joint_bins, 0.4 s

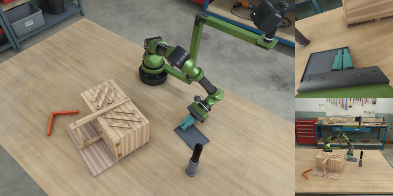R joints -55 60 40 109 -130 121 -58, 201 342 781, 86 -24 -45, -27 -96 0, 6. Camera 813 622 1745, -50 -41 -76, -63 77 0

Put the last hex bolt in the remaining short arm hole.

133 122 135 126 134 135 121 0
